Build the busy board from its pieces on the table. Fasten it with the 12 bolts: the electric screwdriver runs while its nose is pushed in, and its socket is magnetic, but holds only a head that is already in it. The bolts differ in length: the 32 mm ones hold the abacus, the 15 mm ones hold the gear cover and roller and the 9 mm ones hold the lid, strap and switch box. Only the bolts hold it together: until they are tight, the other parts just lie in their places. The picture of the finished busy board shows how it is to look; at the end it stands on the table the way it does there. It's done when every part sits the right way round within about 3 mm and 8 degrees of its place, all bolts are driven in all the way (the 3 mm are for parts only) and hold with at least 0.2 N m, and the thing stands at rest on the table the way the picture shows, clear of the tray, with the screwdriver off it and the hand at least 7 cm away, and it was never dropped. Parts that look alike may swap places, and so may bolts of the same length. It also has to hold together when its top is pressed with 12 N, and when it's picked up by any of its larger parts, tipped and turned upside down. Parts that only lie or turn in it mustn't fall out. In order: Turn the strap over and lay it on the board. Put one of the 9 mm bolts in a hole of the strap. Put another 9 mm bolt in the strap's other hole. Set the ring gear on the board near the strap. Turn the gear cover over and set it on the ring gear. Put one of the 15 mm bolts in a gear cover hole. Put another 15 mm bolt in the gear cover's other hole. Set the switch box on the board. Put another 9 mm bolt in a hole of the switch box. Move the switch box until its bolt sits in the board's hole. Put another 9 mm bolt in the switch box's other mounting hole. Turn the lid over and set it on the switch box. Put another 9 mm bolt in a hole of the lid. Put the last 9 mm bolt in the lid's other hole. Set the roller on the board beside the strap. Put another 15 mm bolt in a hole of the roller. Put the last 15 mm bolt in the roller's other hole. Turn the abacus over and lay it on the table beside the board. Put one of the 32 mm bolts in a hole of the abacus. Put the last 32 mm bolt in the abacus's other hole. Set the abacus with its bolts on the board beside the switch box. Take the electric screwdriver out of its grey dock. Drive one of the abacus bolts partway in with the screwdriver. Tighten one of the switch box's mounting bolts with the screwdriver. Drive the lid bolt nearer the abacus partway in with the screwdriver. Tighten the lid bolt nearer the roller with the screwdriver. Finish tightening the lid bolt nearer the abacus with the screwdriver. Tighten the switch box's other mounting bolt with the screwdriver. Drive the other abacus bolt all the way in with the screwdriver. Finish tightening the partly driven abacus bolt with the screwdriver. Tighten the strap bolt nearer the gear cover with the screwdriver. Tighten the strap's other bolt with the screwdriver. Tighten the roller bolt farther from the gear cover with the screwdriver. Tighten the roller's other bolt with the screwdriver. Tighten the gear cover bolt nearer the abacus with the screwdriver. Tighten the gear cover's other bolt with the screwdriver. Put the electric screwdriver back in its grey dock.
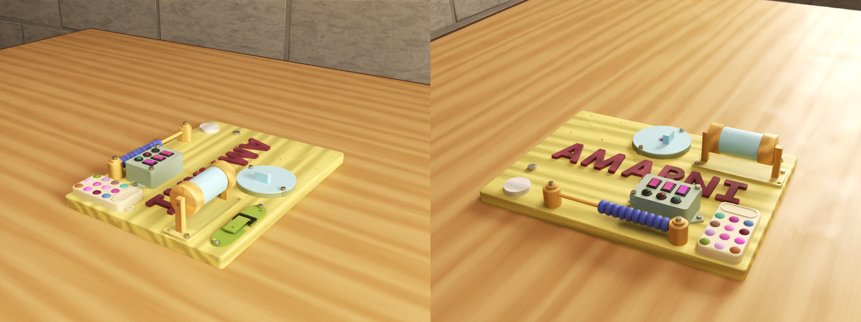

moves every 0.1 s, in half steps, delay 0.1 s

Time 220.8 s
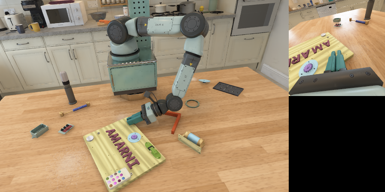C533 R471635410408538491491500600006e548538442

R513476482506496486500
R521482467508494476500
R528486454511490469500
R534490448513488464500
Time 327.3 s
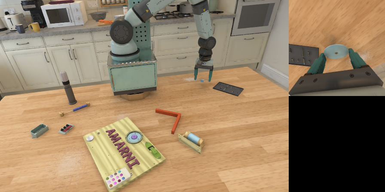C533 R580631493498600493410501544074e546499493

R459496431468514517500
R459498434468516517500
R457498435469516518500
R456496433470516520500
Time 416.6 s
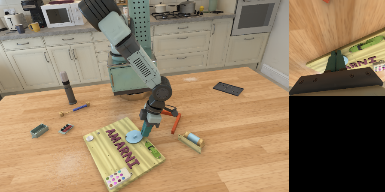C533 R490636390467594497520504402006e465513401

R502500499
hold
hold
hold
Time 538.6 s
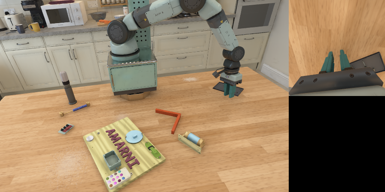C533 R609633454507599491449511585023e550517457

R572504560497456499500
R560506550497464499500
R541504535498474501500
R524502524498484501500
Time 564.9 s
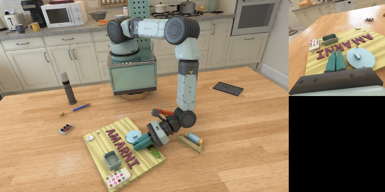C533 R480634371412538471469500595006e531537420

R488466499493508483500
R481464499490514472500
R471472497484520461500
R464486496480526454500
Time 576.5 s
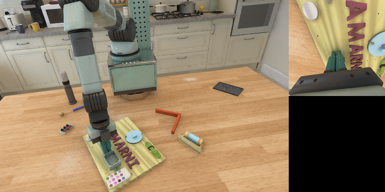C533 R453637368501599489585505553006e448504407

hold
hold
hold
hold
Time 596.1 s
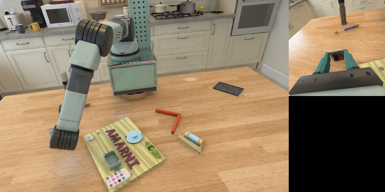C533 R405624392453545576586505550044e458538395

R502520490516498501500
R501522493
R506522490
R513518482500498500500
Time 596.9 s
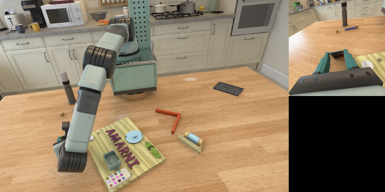C533 R409630384452539579585500552045e458552395

R512510480474500484500
R510508484474500484500
R508506489477500487500
R505504493486500491500
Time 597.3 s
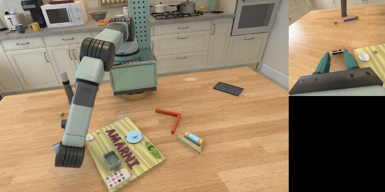C533 R411632380457556570585500552044e457542395

R503500496493500495500
hold
hold
hold
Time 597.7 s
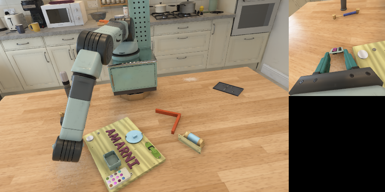C533 R412632380458561567585500552044e456540395

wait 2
R500502500
R501504497494500497500
R502506495487500493500
R503508492480500488500
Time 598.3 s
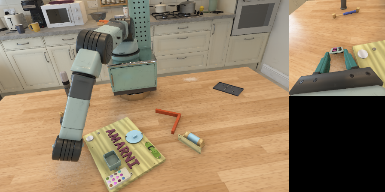C533 R412633379460564565585500552044e456538395

R504510491474500484500
R505508488471500484500
R505508488472500481500
R505508488472500481500
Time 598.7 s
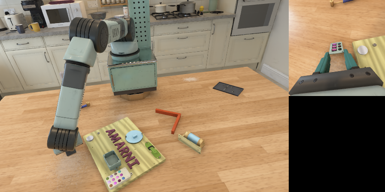C533 R413635377468579552585500552044e452528398

R504506491476500485500
R503504494481500490500
R503502496489500492500
hold
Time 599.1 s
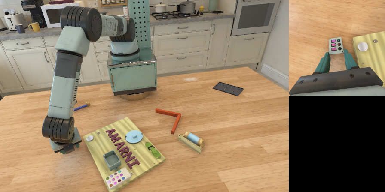C533 R414636376475588540585500552044e448521400

hold
hold
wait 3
R500500500497502499500
R502502499494502497500
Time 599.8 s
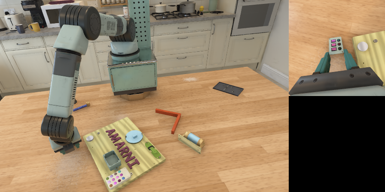C533 R414636375476588540585500552044e448521400

R503504496487500493500
R503506494479500486500
R503508494472500481500
R503508494469500480500
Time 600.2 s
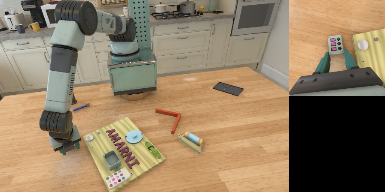C533 R415637374483595528585500552044e442516403

R504510495467500481500
R504510495467500481500
R504510495470500482500
R503508494479500486500
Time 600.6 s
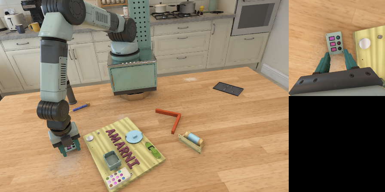C533 R416639373496600506585500552044e432510410

R502506495486500491500
hold
hold
hold
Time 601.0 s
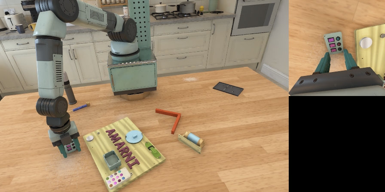C533 R416639373500600500585500552044e428510412

hold
hold
R500502500500500500514
R500502500500500500513
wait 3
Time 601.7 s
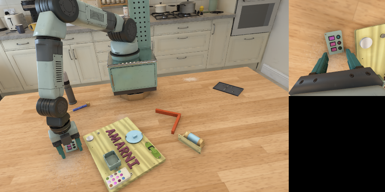C533 R416639373500600500585500552057e428510412

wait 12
R500498500
R501486502
R499472507497500504500
R488466524494500510500
R479470542490500516512
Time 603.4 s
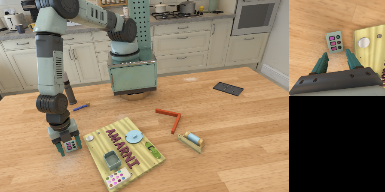C533 R415635375497600498585504552057e430505414

R478478543490500516500
R484484531493500513500
R492492515
R497498506499500503500
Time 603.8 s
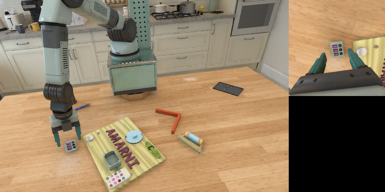C533 R412631381488599493585514552069e435498415

hold
R500500500
hold
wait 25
R500506500500502500490
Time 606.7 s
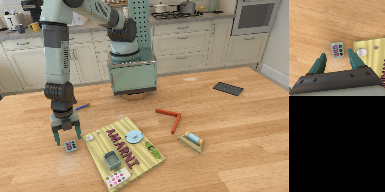C533 R412631381488599493584514552069e435499415

R502516499500504500500
R501526497501504497488
R498530496
R496526497500502500500
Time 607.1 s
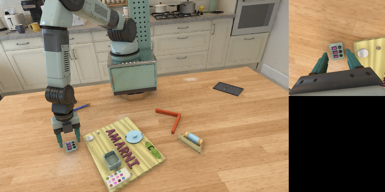C533 R411636381489599493586513550057e434502413

R499522498
R499514498
R498506501
hold
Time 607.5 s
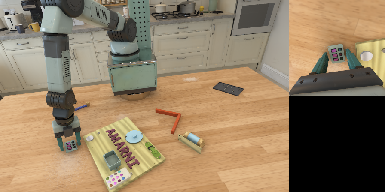C533 R411639381488599493586514549057e434505411

R500498500500500500477
hold
R500500500
hold
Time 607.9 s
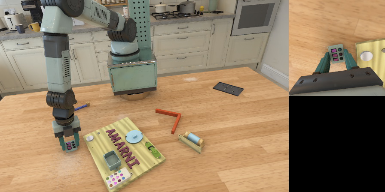C533 R411639381488599493586514549044e434505412

hold
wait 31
R500490500
R500476500
R505456497499512498500
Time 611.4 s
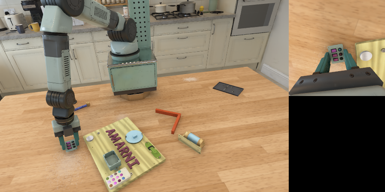C533 R411636381488599493586514549044e434503413

R515444494498530496500
R529448487495550494500
R541468483494568492500
R545486479494578492500
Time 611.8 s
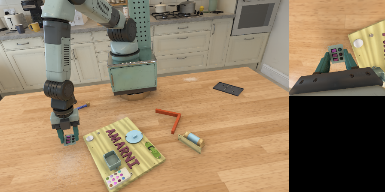C533 R417627379490599493598511518044e440496415

R545490479494580492500
R544488477494580492500
R544488477495580491500
R545490479495580491500
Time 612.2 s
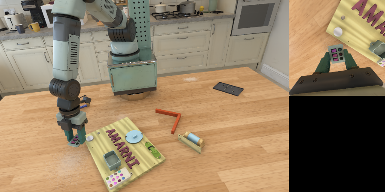C533 R426625374492600495592505461044e450495412

R544490481495580491500
R543488480496582493500
R543488480496582493500
R544488481497580495500
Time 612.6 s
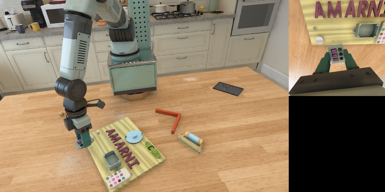C533 R435623370495600495556499417044e461495410

R544486481499582494500
R543488480499580494500
R543492478499582494500
R543498480500582496500
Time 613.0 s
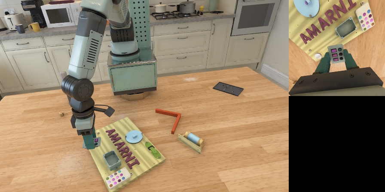C533 R444620366497600497501497400044e474497409

R543500480500582496500
R543504480501580497500
R543506475501582497500
R543510478501578497500
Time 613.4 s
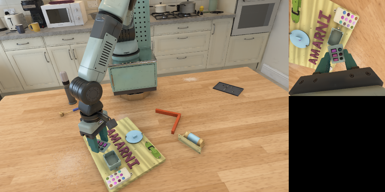C533 R453621361499600499445498416044e486502408

R537512481501568497500
R529514487501550497500
R519512493502534499500
R511508494500520500500
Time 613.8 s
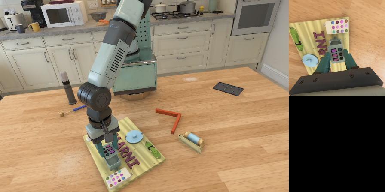C533 R460623358500600500418500443044e493508407

hold
hold
hold
hold
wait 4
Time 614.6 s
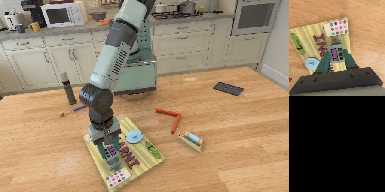C533 R460624358500600500416500446044e493508406

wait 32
R501506502
R503520501
R504530503502500499500
R502532504
R501526502
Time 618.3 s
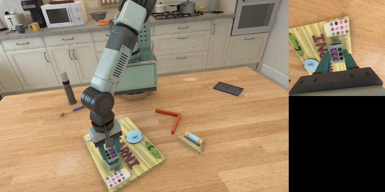C533 R460628358500600501416500446044e493512405

R500518500
R500510500
R500504500
hold
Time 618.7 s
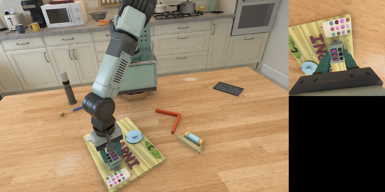C533 R460631359500600501416501447044e492513404

R499502498
R496502497
R496500497
R497500499
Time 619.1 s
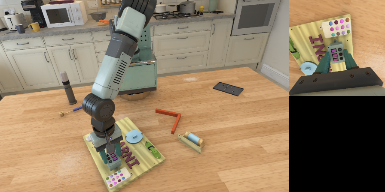C533 R460632358500600501416501446044e492514404

R497502499
hold
hold
hold
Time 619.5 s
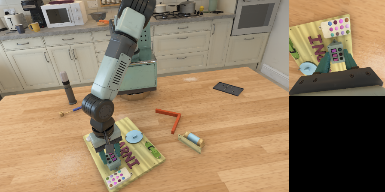C533 R460632358500600501416501446044e492514404

hold
hold
hold
hold
hold
